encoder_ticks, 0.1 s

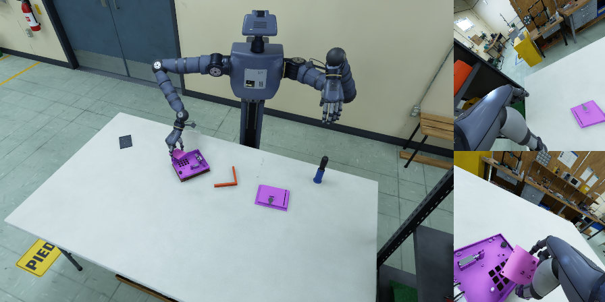R joints -16 88 -28 122 5 -48 113, 408 -429 858, 17 8 -98, 84 -54 10, 46, tips 15 4 124, 15 86 126, 7 45 64, -10 42 57, -21 41 52. L joints 91 42 -38 93 63 -115 32, 554 287 1318, 0 0 -100, -100 0 0, 96, tips 15 12 123, 21 -106 124, 4 -106 125, -13 -107 122, -28 -104 102. Torso joints 746. Base. Camera 1526 -25 2042, -70 -7 -71, -10 100 0
1863,3045,1733,3437,2105,1498,3339,46,15,4,124,15,86,126,7,45,64,-10,42,57,-21,41,52,3079,2531,1621,3103,2763,745,2413,96,15,12,123,21,-106,124,4,-106,125,-13,-107,122,-28,-104,102,746,0,0,2048

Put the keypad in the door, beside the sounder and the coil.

1916,2921,1746,3459,2119,1324,3294,31,15,12,125,16,76,125,7,45,64,-10,42,57,-21,41,52,3079,2531,1621,3103,2763,745,2413,96,15,12,123,21,-106,124,4,-106,125,-13,-107,122,-28,-104,102,746,0,0,2048
